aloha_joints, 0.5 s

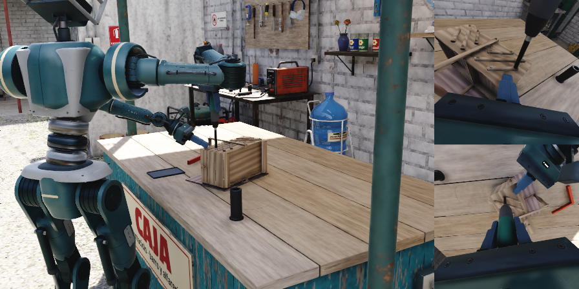R joints 74 74 -65 117 -99 98 -104, 411 -362 321, 13 -10 -99, 58 81 -1, 32. L joints 64 -12 -101 60 -92 12 -20, 421 -311 169, 12 -87 -47, -99 -13 -1, 0. Torso joints 476. Base. Camera -1197 -972 599, 91 34 -24, 35 -94 -3
[1.123, -0.211, -1.767, 1.053, -1.600, 0.212, -0.352, 0.00, 1.298, 1.296, -1.142, 2.043, -1.734, 1.714, -1.820, 0.29, 0.476, 0.000, 0.000, 0.000]

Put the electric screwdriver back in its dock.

[1.123, -0.212, -1.767, 1.051, -1.599, 0.214, -0.353, 0.00, 1.361, 1.275, -1.095, 2.017, -1.675, 1.807, -1.830, 0.00, 0.476, 0.000, 0.000, 0.000]
